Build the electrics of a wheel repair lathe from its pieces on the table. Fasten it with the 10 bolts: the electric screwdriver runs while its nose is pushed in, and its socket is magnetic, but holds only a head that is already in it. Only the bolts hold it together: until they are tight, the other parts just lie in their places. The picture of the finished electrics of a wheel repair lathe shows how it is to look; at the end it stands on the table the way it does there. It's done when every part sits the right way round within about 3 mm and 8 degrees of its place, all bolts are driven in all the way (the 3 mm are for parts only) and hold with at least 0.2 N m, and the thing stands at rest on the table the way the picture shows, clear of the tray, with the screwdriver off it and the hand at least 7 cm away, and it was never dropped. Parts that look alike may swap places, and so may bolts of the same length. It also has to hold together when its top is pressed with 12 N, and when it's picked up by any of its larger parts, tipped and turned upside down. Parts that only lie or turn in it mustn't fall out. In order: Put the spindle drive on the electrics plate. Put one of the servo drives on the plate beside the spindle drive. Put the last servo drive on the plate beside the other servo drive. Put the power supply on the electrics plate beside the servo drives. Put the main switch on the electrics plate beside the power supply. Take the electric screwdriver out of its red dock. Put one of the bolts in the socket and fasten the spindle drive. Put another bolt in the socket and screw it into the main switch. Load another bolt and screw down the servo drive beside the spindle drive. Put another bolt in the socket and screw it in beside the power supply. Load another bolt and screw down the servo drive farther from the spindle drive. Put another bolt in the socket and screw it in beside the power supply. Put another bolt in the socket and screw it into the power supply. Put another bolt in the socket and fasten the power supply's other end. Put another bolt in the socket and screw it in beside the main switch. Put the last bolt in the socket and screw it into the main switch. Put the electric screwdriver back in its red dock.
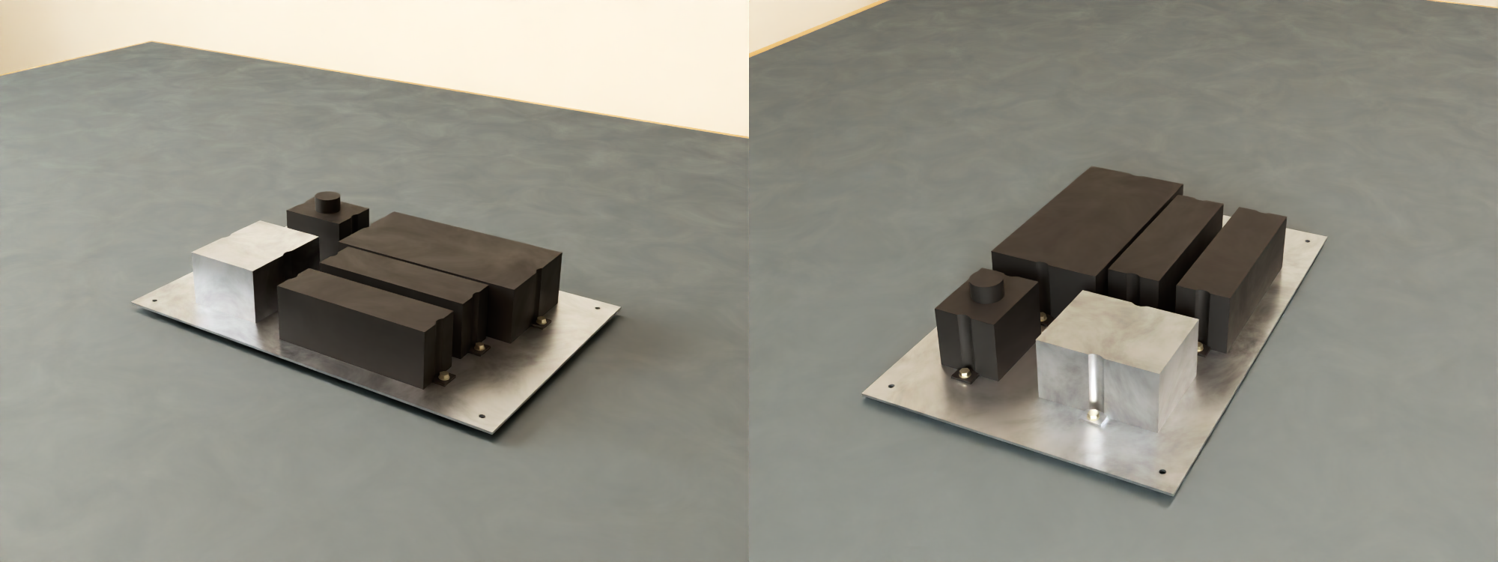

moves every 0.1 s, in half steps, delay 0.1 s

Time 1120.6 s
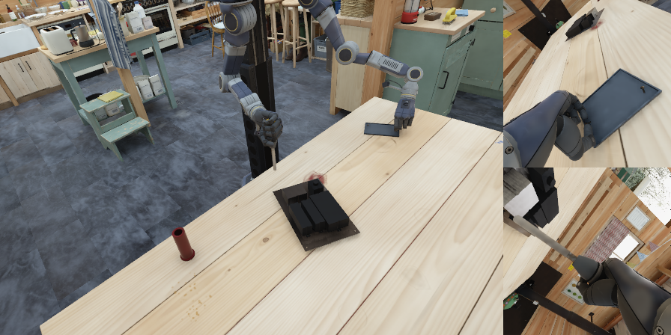C538 R496633451469502405595500469000t536563603i520535571m506534570r491531564l478532559e460634580 L644699545500600500547500588004t517466606i518440608m507456574r490460566l479461560e597625604

L499508502
Ri501509486l501509493 L499506502
hold
hold
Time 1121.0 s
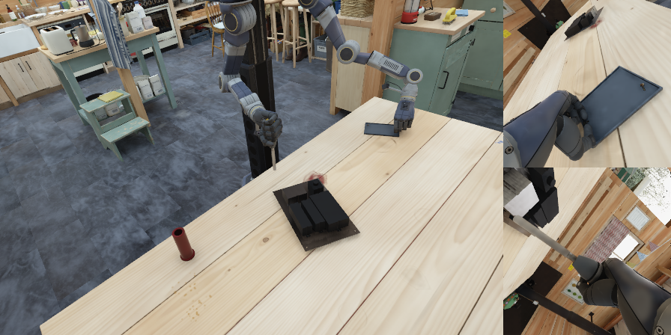C538 R496633451469502405595500469000t536563603i520535571m506534570r491531564l478532560e460634580 L644700545500600499547501588003t517467606i518440607m507456574r490460566l479461560e598624603

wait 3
Li500499502
Lt501499501
hold
L498504503t500495500i500504501
Rl502509492 L498502503
Li500505500
L498500503i501505500
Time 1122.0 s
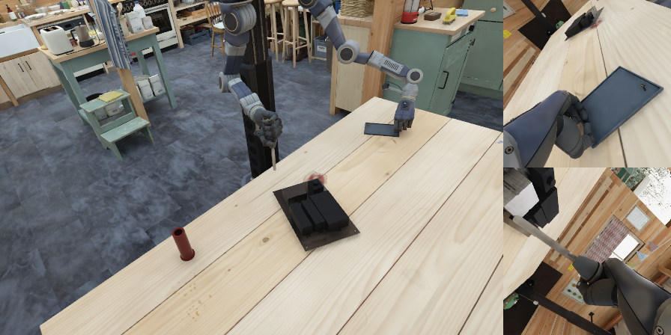C538 R496633451469502405595500469000t536563603i520535571m506534570r491531564l478532560e460635580 L644700545500600499547501589000t518462606i519444608m507456574r490460566l479461560e598624603

Lt500499500
Lt500499500i500504500
Lt500497500
L498500503t500500499i500501499
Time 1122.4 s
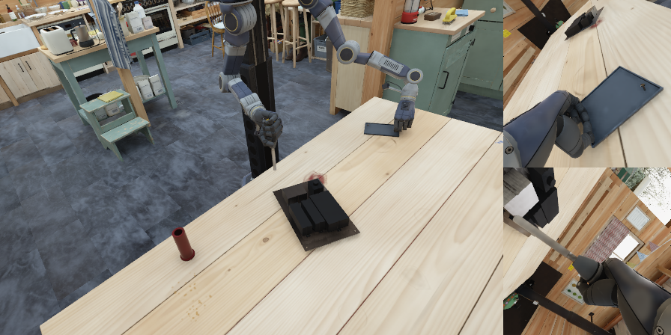C538 R496633451469502405595500469000t536563603i520535571m506534570r491531564l478532560e460634580 L644700545500600500547500589000t518461606i519448608m507456574r490460566l479461560e598624603

Rl501509492 Lt500497498i500503498m500500497r500499498l500500498
Lt500498498r500500497
Lt500497499m500500497l501500497
Lm500500497r500500497
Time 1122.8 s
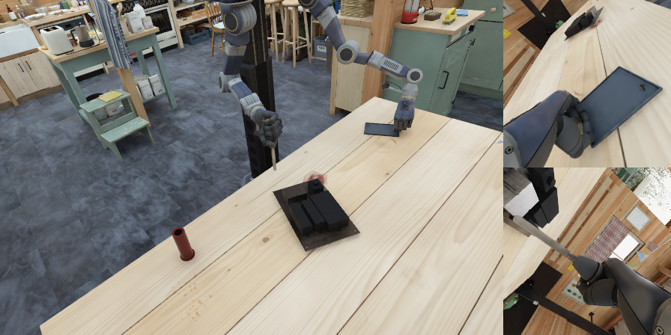C538 R496633451469502405595500469000t536563603i520535571m506534570r491531564l478532560e460634580 L644700545500600500547500589000t518461606i519448607m507456572r490460564l479461558e598624603

Lm500500497r500500497l501500498
Lm500500497r500500497l500500498
Li501504498m500500497r500499498l500500498
Lt501491496i502509495l500499498
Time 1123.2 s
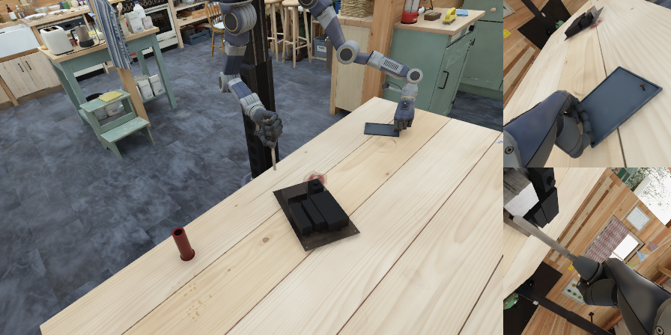C538 R496633451469502405595500469000t536563603i520535571m506534570r491531564l478532560e460634580 L644700545500600500547500589000t518461606i519448608m507456568r491460561l479461555e598624603

Lt502485491i503514490m500500498r499499499
Lt503483489i504516488m500500498r499499498l500499498
Lt502482488i504517487m500500497
L499498502t502483489r500499498l500499498
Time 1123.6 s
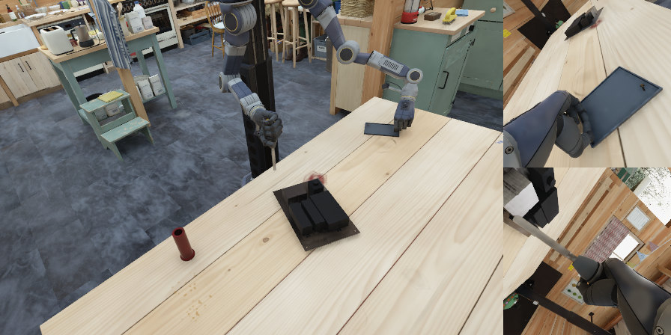C538 R496633451469502405595500469000t536563603i520535571m506534570r491531564l478532560e460634580 L644700545500600500547500589000t518460606i519448608m507456565r490459559l479459553e598624603

Lm500499498r500499498
L499500502
Ri502509487 Lr500499499l500500499
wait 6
Ri501509487 L499498502500502500500
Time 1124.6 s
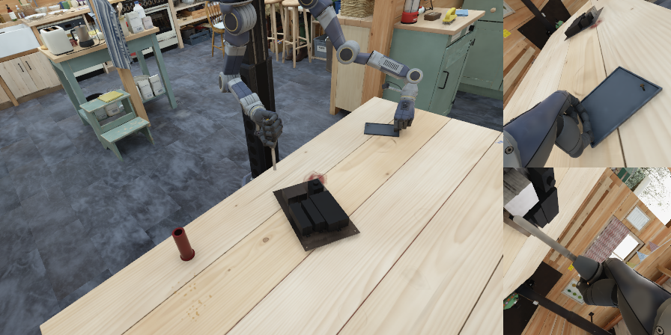C538 R496633451469502405595500469000t536563603i520535571m506534570r491531564l478532560e460634580 L644700545500600500547500589000t518460606i519448608m507455563r490457556l478459551e598624603

hold
L497492501
Rm500509489 L497484501
L498476503
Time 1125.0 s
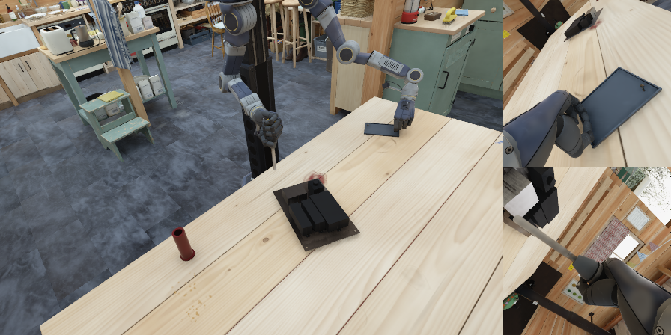C538 R496633451469502405595500469000t536563603i520535571m506534570r491531564l478532560e460634580 L644698545500600500547500588000t518460606i519448608m507455563r490457556l478459551e597625603

L498470503
L499474502
Rr500510487 L499486502
hold
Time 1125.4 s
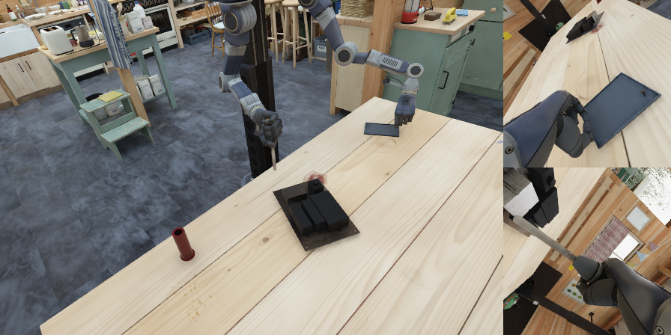C538 R496633451469502405595500469000t536563603i520535571m506534570r491531565l478532560e460634580 L644693545500600500547500588000t518460606i519448608m507455563r490457556l478459551e596626604

hold
hold
hold
hold
hold
Rr499509486
hold
hold
hold
Rm499510490
hold
hold
hold
hold
Rm500510490 Li504517486
Rl502509491
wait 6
Rl501509492
hold
hold
Li504518486
Lt502483490
hold
Rm500509489
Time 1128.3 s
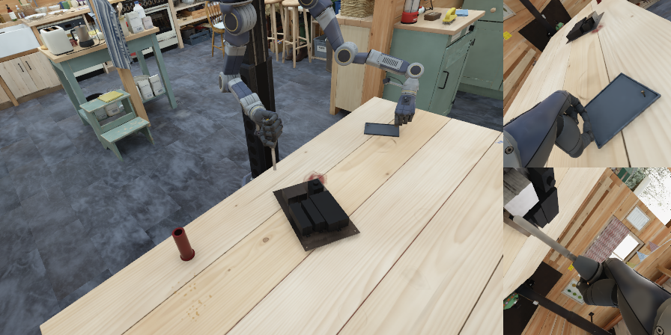C538 R496633451469502405595500469000t536563603i520535571m505534570r491531565l478532560e460634580 L644693545500600500547500588000t518460606i519448608m507455563r490457556l478459551e596626604

Lt502483489
hold
hold
hold
hold
Li504518485
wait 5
R506498502504498498500 L499492502
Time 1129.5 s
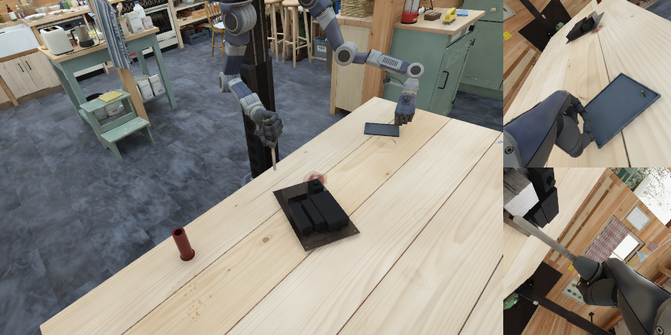C538 R496633451469502405595500469000t536563603i520535571m505534570r491531565l478532560e460634580 L644693545500600500547500588000t518460607i519448608m507455563r490457556l478459551e596626604

R530496498512494496500 L499474502
R554496495522490495500 L492462497498502496500
R571496489528486494500 L476464489491508492500
R581496486532484492500 L460472484484516487500
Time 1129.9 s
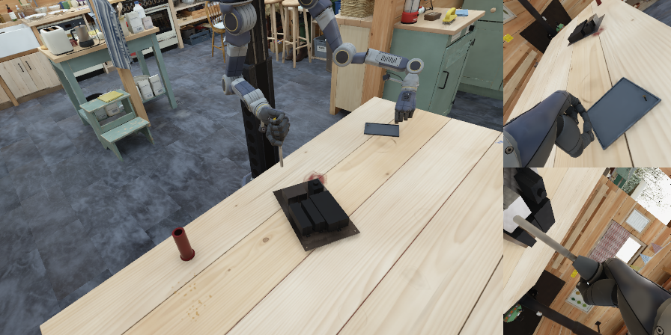C538 R507633449476516404597501476000t536563603i520535571m505534570r491531565l478532560e467637574 L642687544503600497550501587000t518460607i519448608m507455563r490457556l478459551e592629605

R585494486534484491500 L456480483481520485500
R586494492534484491500m500510490 L455486480479522481500
R588494498529480493500 L454488479477522480500
R590494504523476491500 L450488477477522480500
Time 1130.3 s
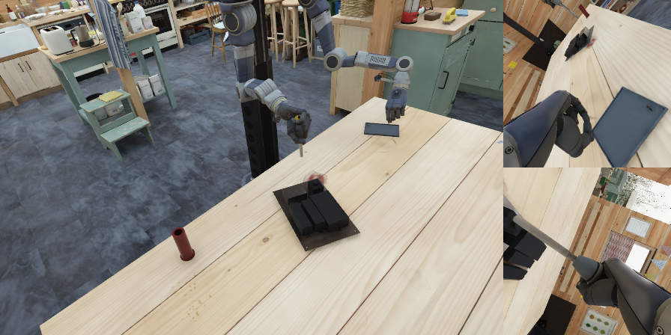C538 R524634447488537408599500487000t536563603i520535571m505534570r491531565l478532560e480640565 L634684539513598482562506579000t518460607i519448608m507455563r490457556l478459551e585633609

R591494511519474489500 L449488479476522482500
R590494516519474489500 L449490479476522482500
R589492518518474488500 L449490479479522481500
R588492519517474489500 L449490479479522481500
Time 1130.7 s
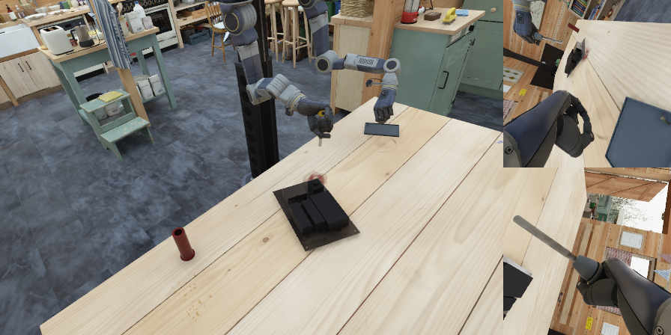C538 R548633450511551414599491508000t536563603i520535571m506534570r491531565l478532560e495639555 L622681532524589461576508564000t518460607i519448608m507455563r490457556l478459551e574637615

R588496519517474489500 L449490479476522482500
R585496520517472489500 L449490479476522482500
R583496526513470487500i501509486 L450490477477522480500
R582496532510470485500 L453492477477522480500
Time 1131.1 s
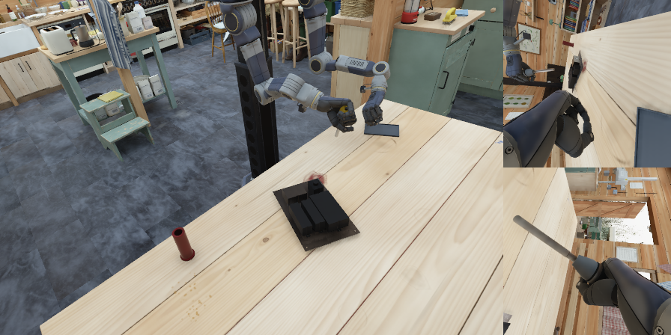C538 R568633454532558425595482527000t536563603i520535571m506534570r491531565l478532560e503636549 L611678526528577442587506549000t517460607i519448608m507455563r490457556l478459551e568639620

R579498537508468484500 L452494478477522480500
R575500539507468483500 L450492477477522480500t502484490
R574500541505468482500 L452492478477522480500
R574500541505466482500r499509485e530486484 L455492480478520483500
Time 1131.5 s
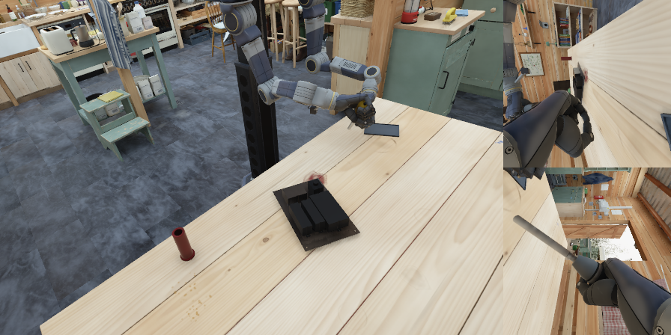C538 R586633463556555438582469547000t536563603i520535571m506534570r491531565l478532560e507634546 L601677520527561426594499533000t517460607i519448608m507455563r490457556l478459551e565640624

R574500541504466483500 L459490483481518485500i504518484
R570502543505468484500 L467492485486514488500
R556510542504472486500 L475496491489510491500
R540518541503478488500 L483498493490508493500
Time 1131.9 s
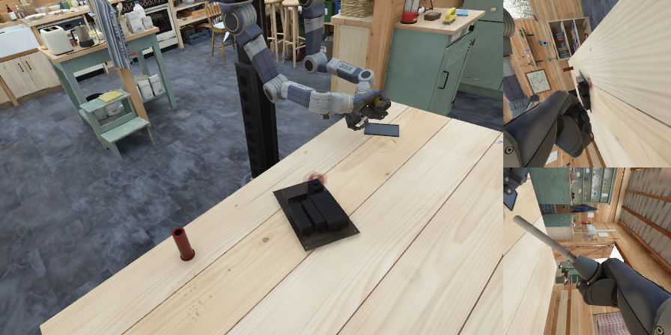C538 R602635472575548455565458564000t536563603i520535571m506534570r491531564l478532560e513631542 L594675516524550417597493523000t517460607i519448608m507455563r490457556l478459551e564640625

R526526541 L486498496493506496500
R514530540 L492498497497504498500
R503530533 L496498499498502499500
R497524527 L497496501498502499500
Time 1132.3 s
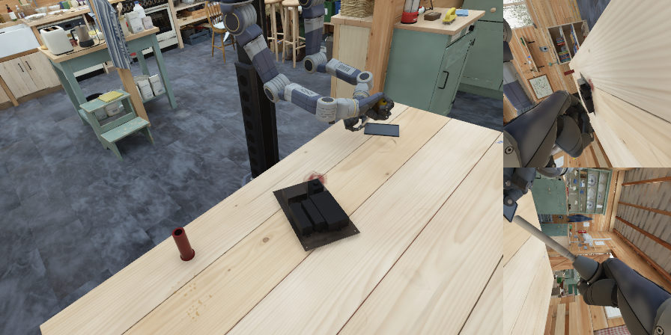C538 R606641480579546459560456566000t536563603i520535571m506534570r491531564l478532560e511633545 L592675515522546414598492521000t517460607i519448608m507455563r490457556l478459551e564640625

R495520518
R496514514
R498508511
R499502509 L499500502
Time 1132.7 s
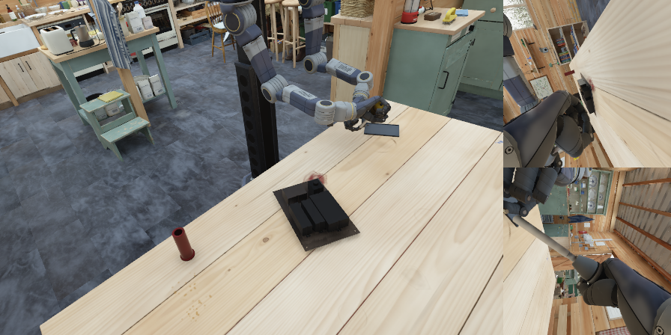C538 R606645483579546459560456566000t536563603i520535571m506534570r491531564l478532560e509634548 L592674515522546414598492520000t517460607i519448608m507455563r490457556l478459551e564640625

R498500506r500509486
R497500505501498503500 L499498502
Ri502509487l502509493
hold
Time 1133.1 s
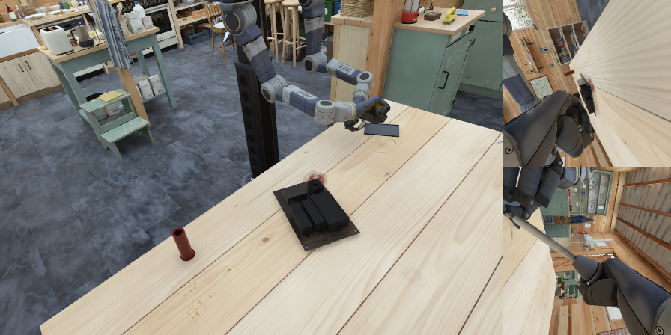C538 R606646484579547460560456567000t536563603i520535571m506534570r491531564l478532560e509634548 L592674515522546414598492520000t517460607i519448608m507455563r490457556l478459551e564640625

hold
hold
Ri501509487
hold
hold
hold
Rl501509492
Rr499509486
hold
hold
hold
hold
hold
hold
hold
hold
hold
hold
Rl501509493
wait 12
Rl501508492
hold
hold
hold
hold
hold
hold
Rr500510486
Lt502484491i505518483
hold
R498500503
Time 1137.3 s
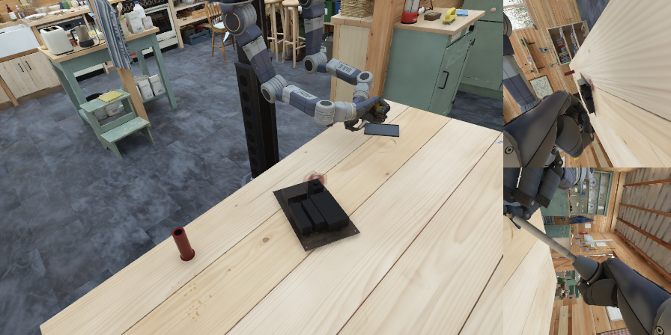C538 R606646484579547460560456567000t536563603i520535571m506534570r491531564l478532560e509634548 L592674515522546414598492520000t517460607i519448608m507455563r490457556l478459551e564640625

R496506502
R495508504
R495506504
R498502506
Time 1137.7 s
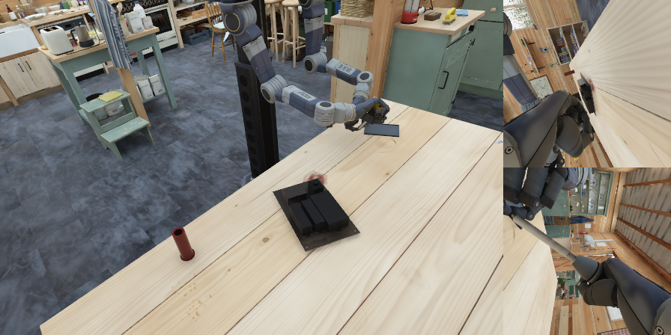C538 R605647484579547460560456567000t536563603i520535571m506534570r491531564l478532560e508634548 L592674515522546414598492520000t517460607i519448608m507455563r490457556l478459551e564640625

R501500506
R503500507
R504502505
hold
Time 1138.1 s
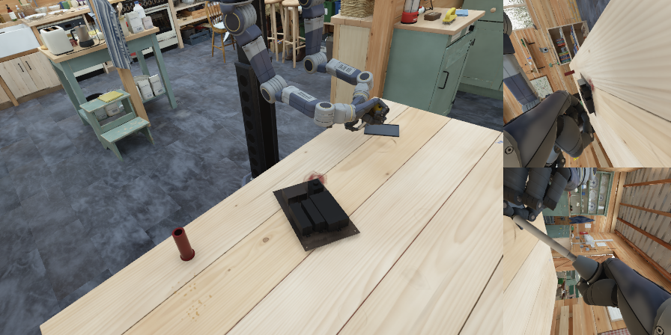C538 R606648485579547460560456567000t536563603i520535571m506534570r491531564l478532560e509634548 L592674515522546414598492520000t517460607i519448608m507455563r490457556l478459551e564640625

R501500506
hold
hold
Rl502509492
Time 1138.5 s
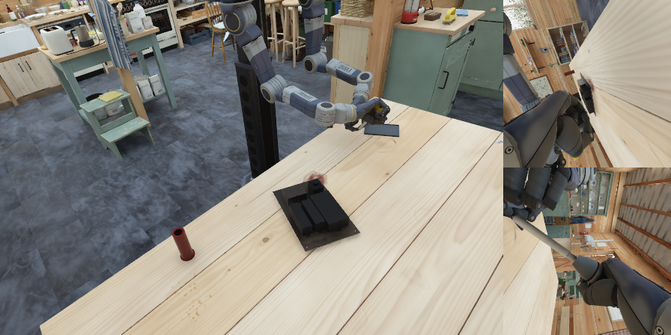C538 R607648485579547460560456567000t536563603i520535571m506534570r491531564l478532560e509634548 L592675515522546414598492520000t517460607i519448608m507455563r490457556l478459551e564640625

R497498505r499509486
R497496505
R496494507
hold
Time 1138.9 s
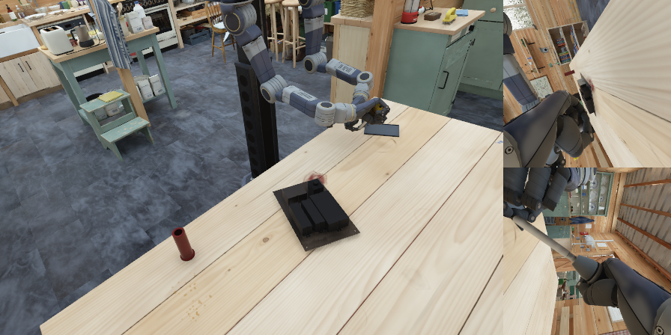C538 R606648485579547460560456567000t536563603i520535571m506534570r491531564l478532560e508634549 L592674515521546414598492520000t517460607i519448608m507455563r490457556l478459551e564640625

R497496505
R497496505
hold
hold
Rl501509493
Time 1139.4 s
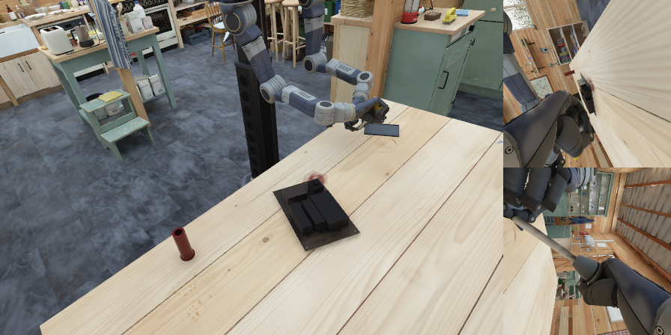C538 R606647485579546460560457567000t536563603i520535571m505534570r491531564l478532560e508635549 L592674516521546414598492520000t517460607i519448608m507455563r490457556l478459551e564640625

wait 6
Rm500509489
hold
L500498500504500501500
L500496500514500500500
L500496500525500502500
R498498503 L500496500529500503500
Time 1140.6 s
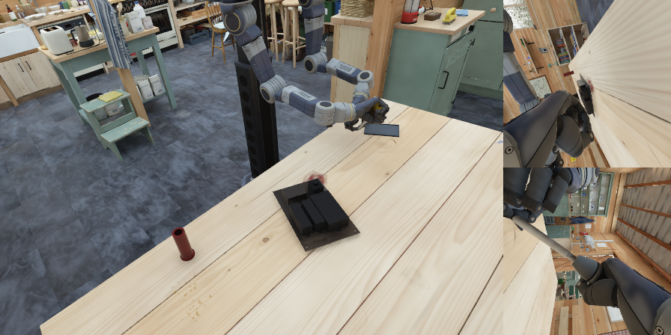C538 R606647486579546460560457567000t536563603i520535571m506534570r491531564l478532560e508635549 L592674516521552417598490519000t517460607i519448608m507455563r490457556l478459551e565640623

R499500502 L500496500531498501500
L498496499531498501500
R499500502502504501500 L498494499526496500500
R496502499500510507500 L497496501516490494500
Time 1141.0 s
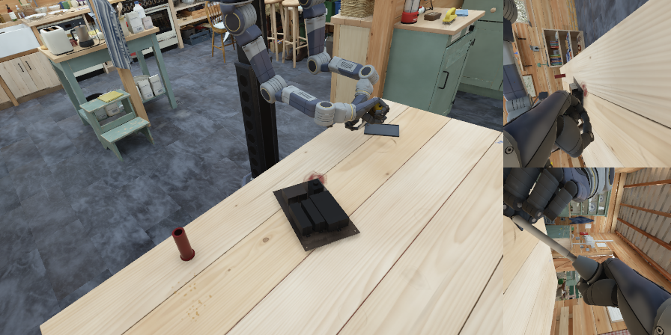C538 R606648485579547460560456567000t536563603i520535571m506534570r491531564l478532560e508635549 L592675516521569431598488517000t517460607i519448608m507455563r490457556l478459551e569639618

R493502500498516513500l501508492 L497498501506484487500t501484491i505518483
R491502499499520516500 L497496501503482485500
R491502499499522516500 L496496502503480485500
R489502498497522515500m499510490 L497498501501480484500
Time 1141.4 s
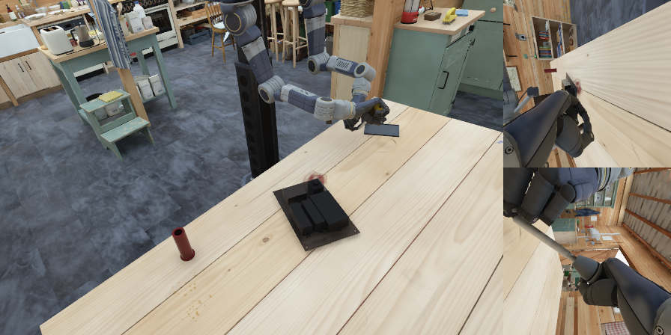C538 R605649484569554451572463559000t536563603i520535571m506534570r491531564l478532560e505636552 L592675516535571438594478527000t518460607i519448608m507455563r490457556l478459551e566640621

R488502500497520515500 L497498498501480484500
R488500500499520516500 L497498498501480484500
R488502500499522516500m500510490 L497498501501480484500
R488500500497522515500 L497498501501480484500
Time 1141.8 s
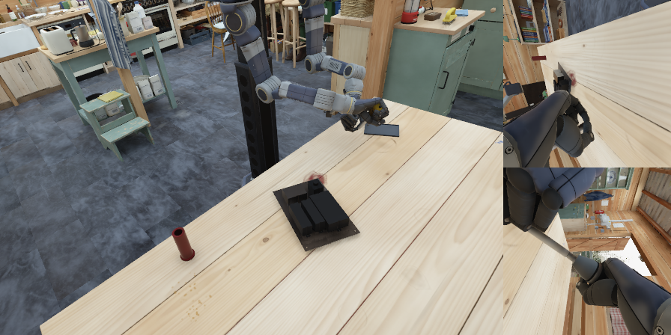C538 R602650483554560441583473548000t536563603i520535571m505534570r491531564l477532559e503637555 L592675516552566446585467541000t518460607i519448608m507455563r490457556l478459551e564640624

R488500500497520515500 L497498501501480484500
R490500501499520516500e509498515 L497498501503480485500
R490500501498518513500 L498496499502484487500
L498496499500492493500
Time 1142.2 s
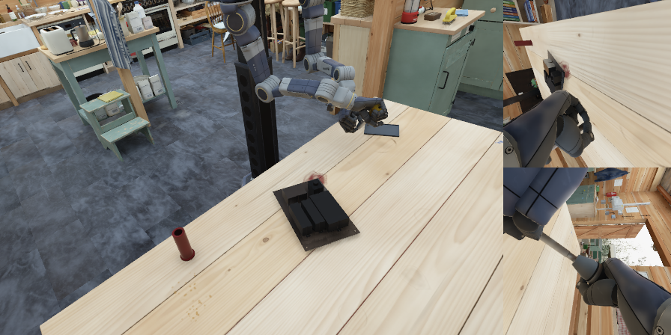C538 R600651482537564433592484535000t536563603i520535571m505534570r491531564l477532559e504637557 L592675517566560455574457552000t518460607i519448608m507455563r490457556l478459551e563640625

R496498502l502509493
Rr500510487
hold
hold
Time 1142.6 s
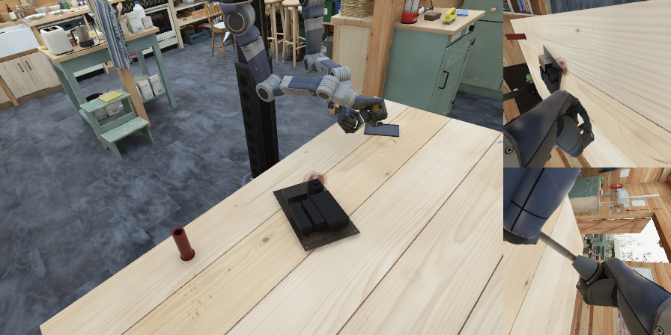C538 R599651481534565432593485533000t536563603i520535571m505534570r491531565l478532559e504637558 L592674517568559457572456554000t518460607i519448608m507455563r490457556l478459551e563640625

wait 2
Rr500509486
hold
Lt501485491i505518484
L500498500t500493496i502509493
Rm501510490 Lt500501500i500500501
Rr499509486 Lt500502500i500498500
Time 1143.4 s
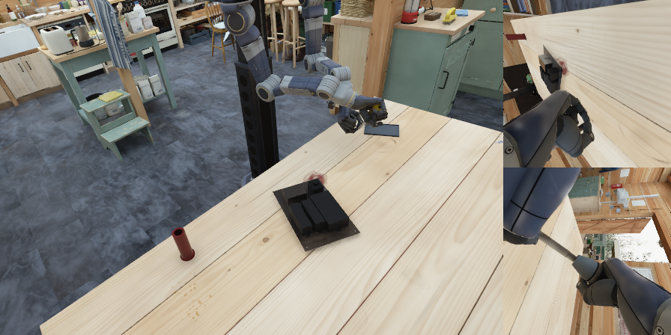C538 R599651481534565432593485533000t536563603i520536571m505534570r491531565l478532560e504637558 L592674516568559457572456554000t518461607i519448608m507455563r490457556l478459551e563640625

Lt499503500i499497500
Lt499504500i499495500
Rl501509493 Lt499507501i499492500m500501503r500501502l500501501
Rm500510490 Lt499507501m500501506r500503504l500501503
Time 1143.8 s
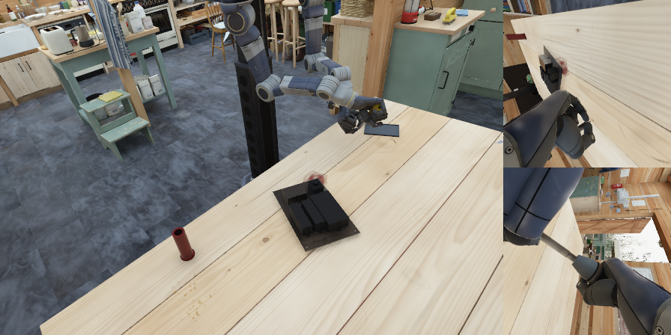C538 R599651482534565432593485533000t536563603i520536571m506534570r491531565l478532560e504637558 L592674516568559457572456554001t518465607i518443608m507455564r490457557l478459551e563640624

Lt500504500r500502506l501503504
Lt500499499i500499500m499500506r500501503l501501505
Lm499500505r500500502
R498494499m499510490 Lm500500505r500500502l500500502
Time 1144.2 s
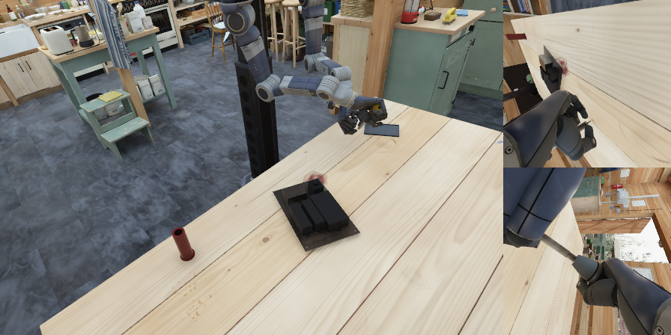C538 R599651482534564432593485533000t536563603i520536571m506534570r491531565l478532560e504637558 L592674516568559457572456554005t518468607i518439608m506456571r490460562l479461557e563640624

R499488494 Lm500500502l500500502
R499482490 Lm500500501r500500502
R502478487 Lm500500501r500500502l500500502
R499482490r500509485 Lr500500502
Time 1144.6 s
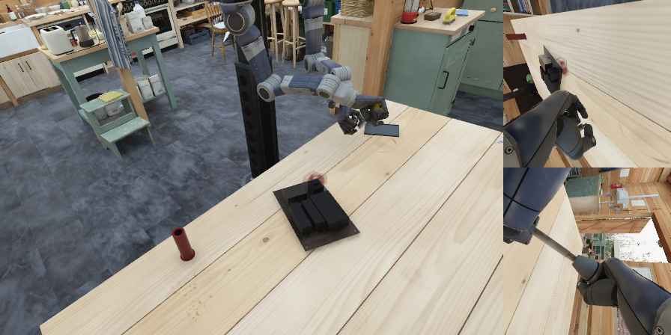C538 R599648479535564432593485533000t536563603i520536571m505534570r491531565l478532560e506636557 L592674516568559457572456554004t518467607i518439608m506456574r490460564l478461559e563640624

Lr500500502
Ri502508487
hold
hold
R499496502
hold
Rm500509489r499509485
Rl501508493
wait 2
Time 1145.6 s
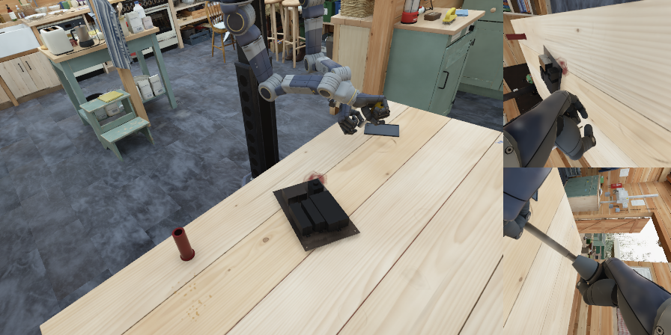C538 R600647479535564432593485533000t536563603i520535570m505534570r491531564l477532559e507636556 L592674516568559457572456554004t518467607i518439608m506456574r490460566l478461560e563640624

hold
hold
hold
Rm500510490
Ri501508487
hold
hold
hold
hold
hold
hold
hold
hold
hold
hold
hold
Rl501509493
hold
Rr500509486
hold
hold
Ri501508486
hold
Rm500510491
hold
hold
hold
hold
hold
Rl502509493
hold
hold
Rm500510490
hold
hold
hold
hold
hold
Rl501509493
Ri501508487
hold
hold
hold
hold
Rr499509485
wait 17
R497496501 L499498504
R497480486 L499494521501500503500t500499500i500501500
R495462468502502501500 L499492538505500508500
R479464462498510503500 L509498544512504515500
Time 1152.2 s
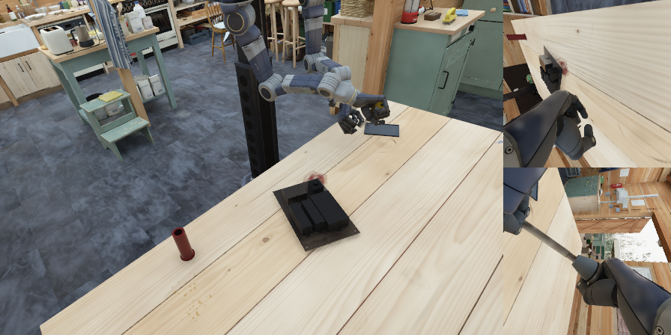C538 R599645476534564432593485533000t536563603i520535570m506534570r491531564l478532559e510635554 L592674519567560457573457553004t518466607i518439608m506456574r490460566l478461560e562640627

R461478465493520507500r500509486 L522504543517506521500
R450490467488526511500 L529508543520506525500
R445496467487528513500e493504517 L531512547521506526500
R443500467488530511500 L534514551521506526500
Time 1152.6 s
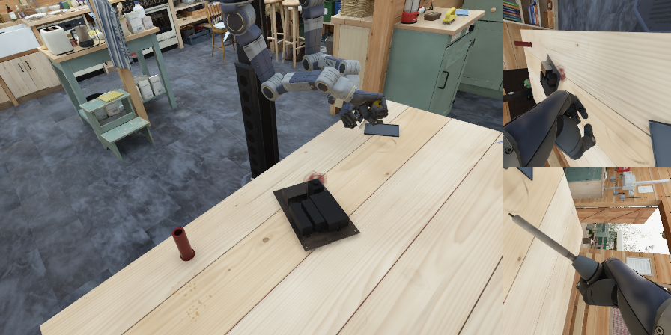C538 R590641467519561423598493519000t536563603i520535570m506534570r491531564l478532559e509635556 L597676529555575463581463545003t518466607i518440608m506456574r490460566l478461560e564640625

R441500466486530510500 L535512552521506526500
R439502465485530512500 L537510553521506526500
R439504465487530513500 L537510553520506528500
R441502466487530513500 L535512552520506528500
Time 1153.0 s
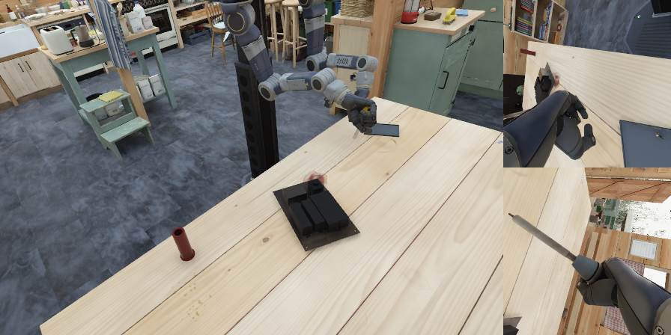C538 R576642459496553415600503497000t536563603i520535570m506534570r491531564l478532559e506636558 L604679541536589474590474536003t518466607i518440608m506456574r490460566l478461560e568639619

R441500466485530512500i502508487e507498512 L534514551521506526500
R440502468488530511500 L535514552521506526500
R440502468488530511500 L535514552520506525500
R439502465487530513500 L531510547517506521500
